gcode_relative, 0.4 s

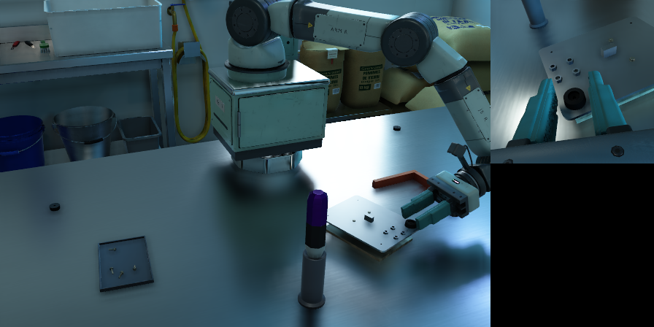R 468 132 817, 5 -94 -33, -100 -5 0, 34. Camera 1160 -483 1364, -84 30 -44, 34 94 -1

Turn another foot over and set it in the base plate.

G91 G1 X-20.6 Y17.1 Z11.6 A0.6 B-0.2 C-3.1 S37.8
